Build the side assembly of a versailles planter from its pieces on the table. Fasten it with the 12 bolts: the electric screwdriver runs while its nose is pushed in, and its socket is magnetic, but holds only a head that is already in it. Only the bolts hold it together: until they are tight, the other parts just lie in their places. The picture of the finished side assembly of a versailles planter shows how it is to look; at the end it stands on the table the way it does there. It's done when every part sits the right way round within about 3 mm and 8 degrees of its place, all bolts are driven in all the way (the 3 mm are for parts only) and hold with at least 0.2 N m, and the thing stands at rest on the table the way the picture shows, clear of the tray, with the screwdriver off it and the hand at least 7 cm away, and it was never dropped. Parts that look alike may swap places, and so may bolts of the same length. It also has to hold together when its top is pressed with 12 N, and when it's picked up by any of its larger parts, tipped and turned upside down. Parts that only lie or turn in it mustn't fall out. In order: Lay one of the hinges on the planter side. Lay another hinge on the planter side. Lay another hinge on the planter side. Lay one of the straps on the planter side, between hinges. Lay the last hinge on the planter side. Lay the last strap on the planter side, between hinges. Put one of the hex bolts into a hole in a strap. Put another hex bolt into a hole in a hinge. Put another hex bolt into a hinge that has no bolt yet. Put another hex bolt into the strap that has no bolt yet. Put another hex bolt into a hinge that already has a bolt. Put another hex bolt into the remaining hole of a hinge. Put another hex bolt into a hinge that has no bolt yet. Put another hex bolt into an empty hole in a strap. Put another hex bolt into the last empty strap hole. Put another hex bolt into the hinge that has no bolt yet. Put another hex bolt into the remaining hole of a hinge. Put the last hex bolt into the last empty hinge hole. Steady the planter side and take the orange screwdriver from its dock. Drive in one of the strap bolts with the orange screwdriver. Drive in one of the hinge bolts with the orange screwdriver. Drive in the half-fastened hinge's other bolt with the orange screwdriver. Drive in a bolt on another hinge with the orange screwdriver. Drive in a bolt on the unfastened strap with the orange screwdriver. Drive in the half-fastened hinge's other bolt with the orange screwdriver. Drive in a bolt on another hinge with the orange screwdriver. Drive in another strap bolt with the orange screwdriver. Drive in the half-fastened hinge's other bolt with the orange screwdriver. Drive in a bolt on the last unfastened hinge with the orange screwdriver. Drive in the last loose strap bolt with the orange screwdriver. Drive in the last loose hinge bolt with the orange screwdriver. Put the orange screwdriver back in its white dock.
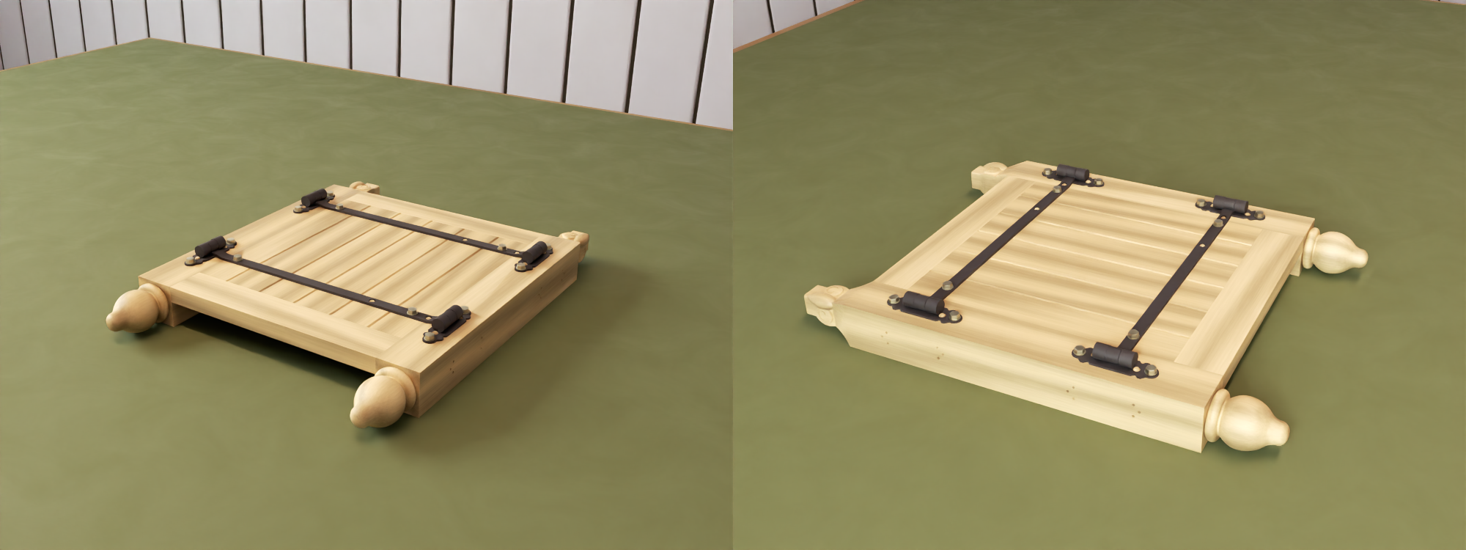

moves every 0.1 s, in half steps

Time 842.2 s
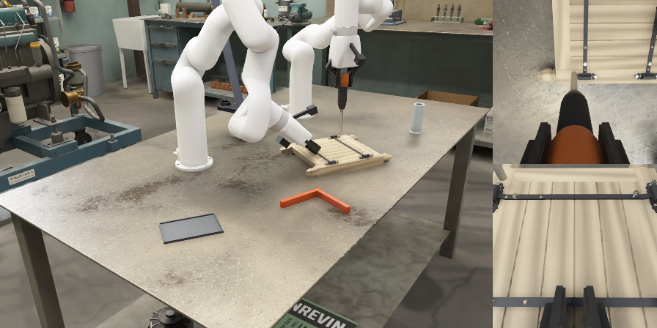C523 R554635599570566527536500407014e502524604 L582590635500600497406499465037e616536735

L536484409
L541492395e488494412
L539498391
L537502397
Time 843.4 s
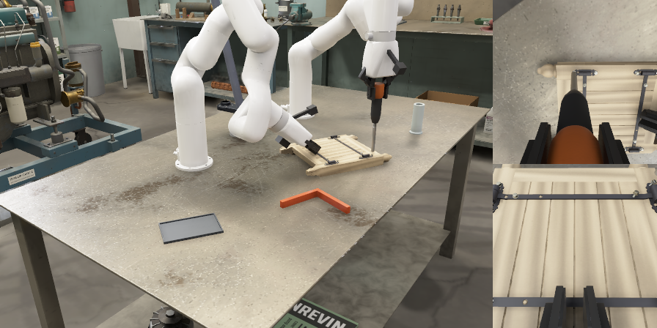C523 R554635599570566527536500407014e502524604 L600589589500600498406499465037e607539695

hold
L498498500
hold
hold
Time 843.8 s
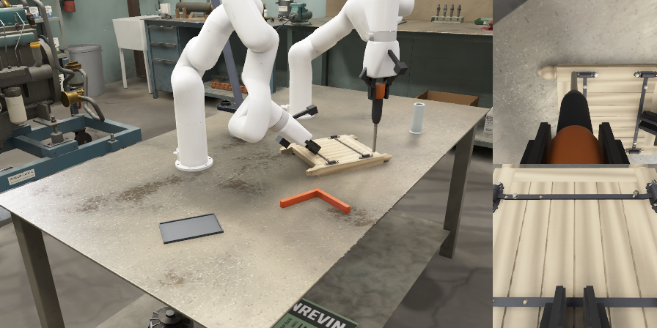C523 R554635599570566527536500407014e502524604 L600589588500600498406499465037e607539695

hold
hold
hold
hold
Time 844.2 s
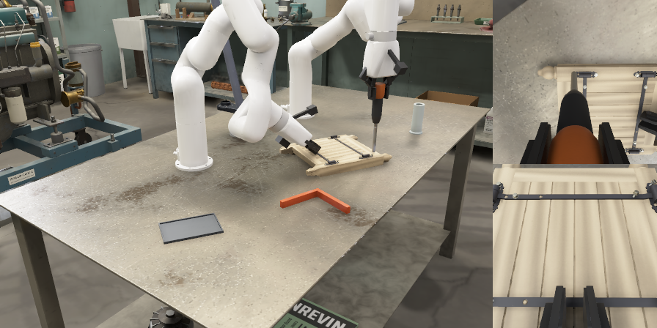C523 R554635599570566527536500407014e502524604 L600589588500600498406499465037e607539695

hold
hold
hold
hold
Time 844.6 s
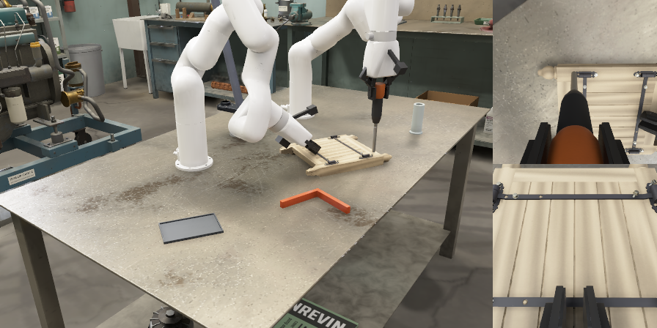C523 R554635599570566527536500407014e502524604 L600589588500600498406499465037e607539695

hold
hold
hold
hold
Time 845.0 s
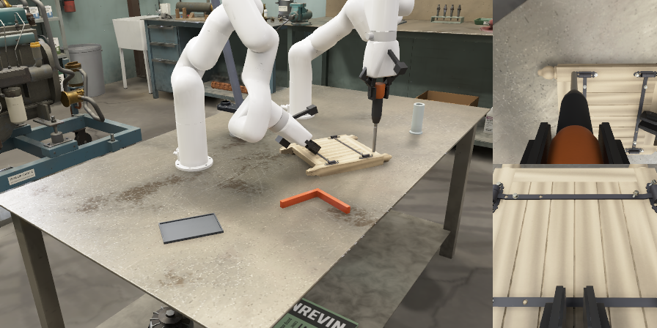C523 R554635599570566527536500407014e502524604 L600589588500600498406499465037e607539695

hold
hold
hold
hold
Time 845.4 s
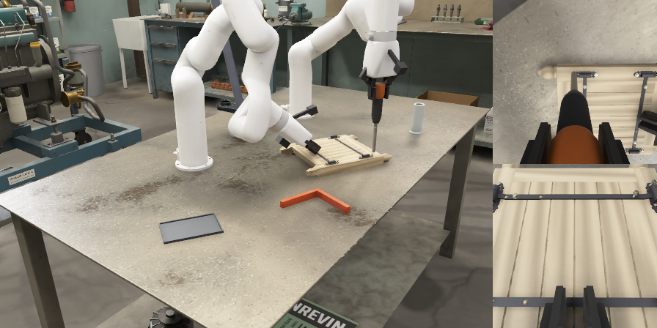C523 R554635599570566527536500407014e502524604 L600589588500600498406499465037e607539695

hold
hold
hold
hold
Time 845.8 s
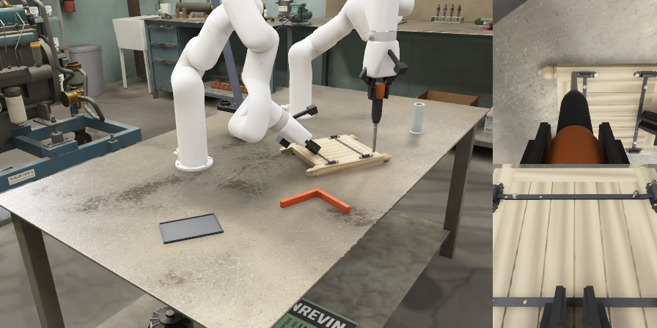C523 R554635599570566527536500407014e502524604 L600589588500600498406499465037e607539695

hold
hold
hold
hold
hold
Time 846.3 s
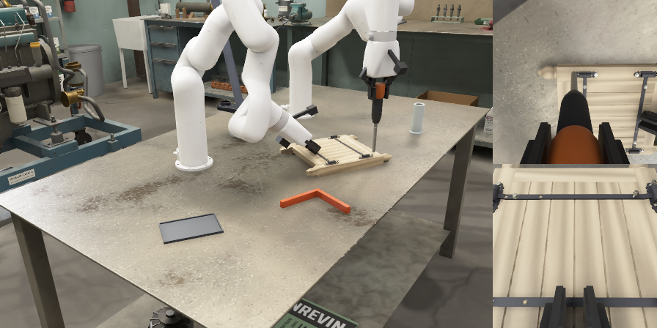C523 R554635599570566527536500407014e502524604 L600589588500600498406499465037e607539695

hold
hold
hold
L498502500
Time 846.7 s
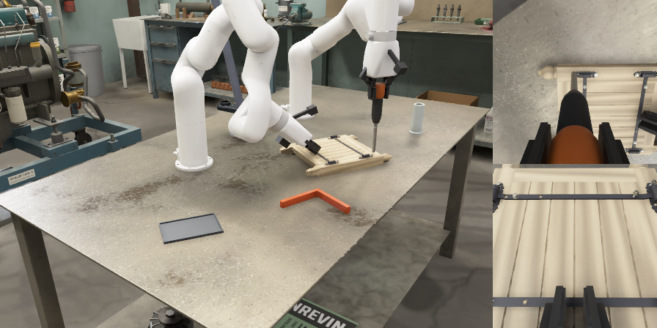C523 R554635599570566527536500407014e502524604 L600589588500600498406499465037e607539695

L496508502
L496512502
L498510502
L500506500
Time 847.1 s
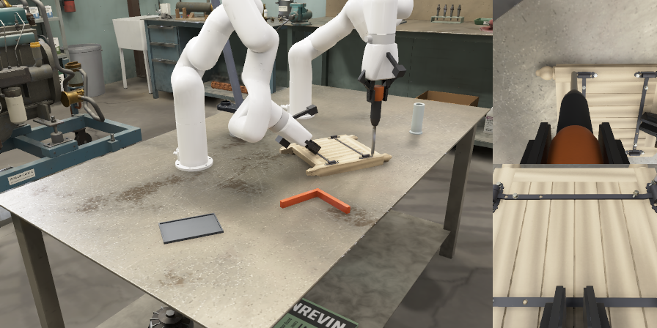C523 R554635599570566527536500407014e502524604 L599591589500600498406499465037e607539695

L500506500
L500504502
L500504506
L500504508
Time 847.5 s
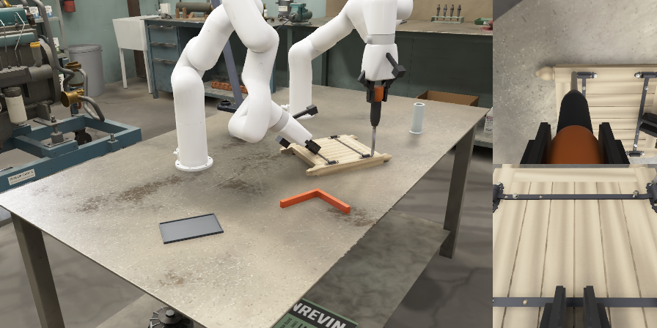C523 R554635599570566527536500407014e502524604 L599591589500600497406499465037e608539696

L500504510
L498502506
L498500504
hold
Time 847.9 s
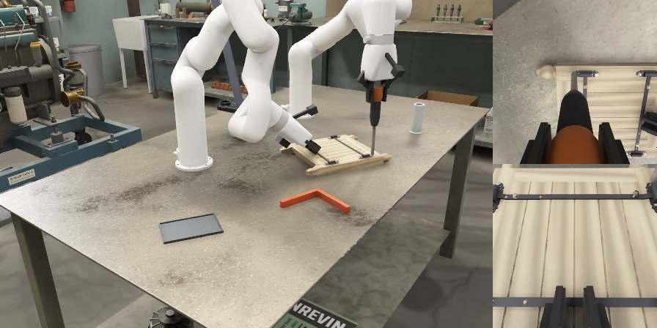C523 R554635599570566527536500407014e502524604 L599591590501600497406499465037e608539698

hold
L500498500
hold
hold
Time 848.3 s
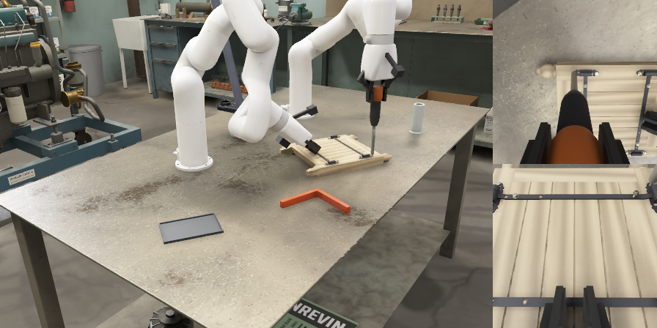C523 R554635599570566527536500407014e502524604 L599591590500600497406499465037e608539697

L500498498
hold
L502498496
L500500498
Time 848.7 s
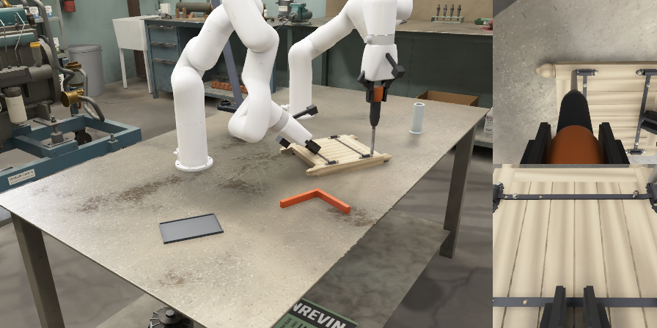C523 R554635599570566527536500407014e502524604 L599591590500600498406499465037e608539697

hold
L500498500
hold
hold
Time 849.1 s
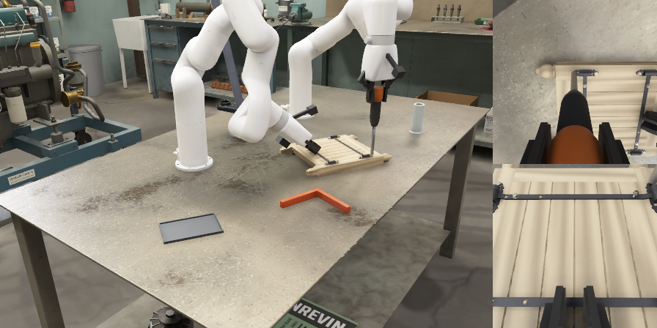C523 R554635599570566527536500407014e502524604 L600592590500600498406499465037e608539697

hold
L500498500498500500500
hold
hold
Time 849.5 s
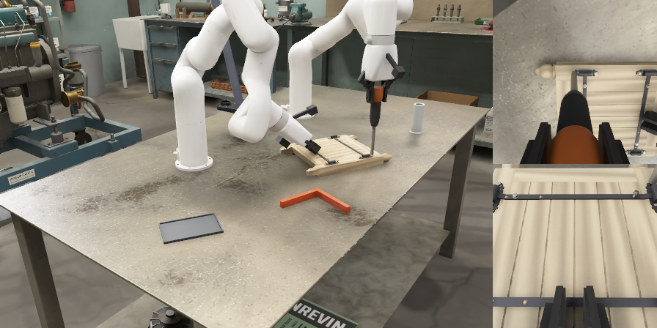C523 R554635599570566527536500407014e502524604 L600592590500600498406499465037e608539697

hold
hold
hold
hold
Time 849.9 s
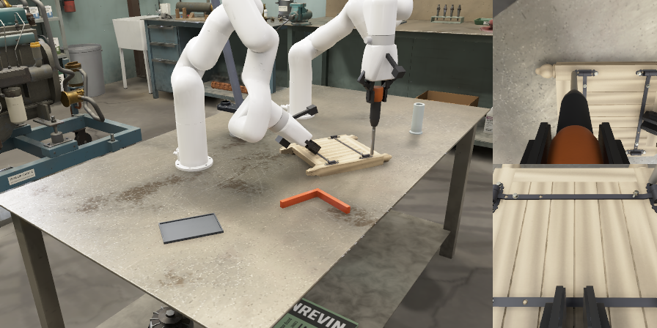C523 R554635599570566527536500407014e502524604 L599592590500600498406499465037e608539697

hold
hold
hold
hold
